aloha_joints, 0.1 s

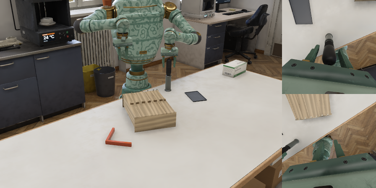R joints 87 50 -76 104 128 -122 -85, 472 -251 292, 0 0 -100, 0 -100 0, 32. L joints 59 23 -63 106 111 -136 102, 419 86 184, 0 0 -100, -33 -94 0, 62. Torso joints 368. Base. Camera 2156 -742 834, -86 31 -41, 34 94 0
[1.028, 0.407, -1.108, 1.856, 1.932, -2.380, 1.785, 0.56, 1.518, 0.865, -1.331, 1.807, 2.239, -2.130, -1.487, 0.29, 0.368, 0.000, 0.000, 0.000]

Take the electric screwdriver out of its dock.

[1.019, 0.405, -1.106, 1.854, 1.918, -2.376, 1.777, 0.56, 1.517, 0.865, -1.331, 1.806, 2.239, -2.130, -1.487, 0.29, 0.368, 0.000, 0.000, 0.000]
